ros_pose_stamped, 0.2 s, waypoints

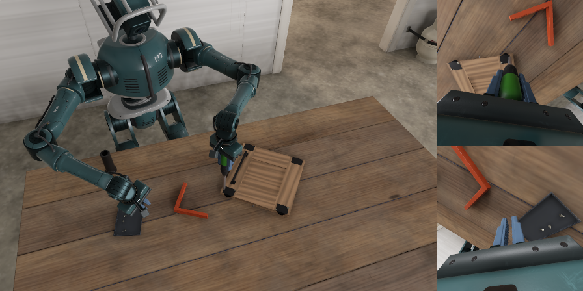R 500 -188 838, -18 31 -93, 39 -85 -36, 9. L 550 114 944, 0 -1 -100, -95 -31 0, 32. Base. Camera 1191 -274 1847, -59 33 -73, 49 87 0
right_pose: {position: {x: 0.5004, y: -0.1880, z: 0.8382}, orientation: {x: -0.959, y: -0.214, z: 0.055, w: 0.176}}
right_gripper: {position: 0.0091}
left_pose: {position: {x: 0.5499, y: 0.1139, z: 0.9443}, orientation: {x: 0.810, y: -0.587, z: 0.005, w: 0.004}}
left_gripper: {position: 0.0319}
base: {forward: 0.0000, left: 0.0000, turn_left: 0.000}

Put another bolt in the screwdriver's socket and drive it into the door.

right_pose: {position: {x: 0.4969, y: -0.1959, z: 0.8363}, orientation: {x: -0.976, y: -0.141, z: 0.062, w: 0.156}}
right_gripper: {position: 0.0096}
left_pose: {position: {x: 0.5496, y: 0.1136, z: 0.9453}, orientation: {x: 0.810, y: -0.587, z: 0.006, w: 0.004}}
left_gripper: {position: 0.0002}
base: {forward: 0.0000, left: 0.0001, turn_left: 0.000}
